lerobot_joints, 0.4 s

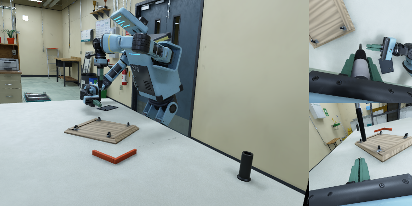R joints 59 16 -59 73 -58 54 -91, 450 89 80, -17 97 -16, 98 18 0, 2. L joints 124 34 -96 106 100 -88 71, 464 135 264, -1 1 -100, -1 -100 -1, 31. Torso joints 446. Base. Camera 966 1506 419, -55 -81 -20, -83 55 6
{"right_j1.pos": 58.9, "right_j2.pos": 15.6, "right_j3.pos": -59.0, "right_j4.pos": 72.9, "right_j5.pos": -57.8, "right_j6.pos": 54.1, "right_j7.pos": -91.1, "right_grip.pos": 1, "left_j1.pos": 124.0, "left_j2.pos": 34.2, "left_j3.pos": -96.3, "left_j4.pos": 106.3, "left_j5.pos": 99.6, "left_j6.pos": -87.8, "left_j7.pos": 70.8, "left_grip.pos": 28, "t1.pos": 445.6, "forward.pos": 0.0, "left.pos": 0.0, "turn_left.pos": 0.0}

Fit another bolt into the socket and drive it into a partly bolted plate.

{"right_j1.pos": 58.9, "right_j2.pos": 15.6, "right_j3.pos": -59.1, "right_j4.pos": 72.9, "right_j5.pos": -57.8, "right_j6.pos": 54.1, "right_j7.pos": -91.1, "right_grip.pos": 0, "left_j1.pos": 123.3, "left_j2.pos": 29.2, "left_j3.pos": -95.5, "left_j4.pos": 105.1, "left_j5.pos": 99.6, "left_j6.pos": -87.5, "left_j7.pos": 74.7, "left_grip.pos": 0, "t1.pos": 445.6, "forward.pos": -0.1, "left.pos": 0.0, "turn_left.pos": 0.0}
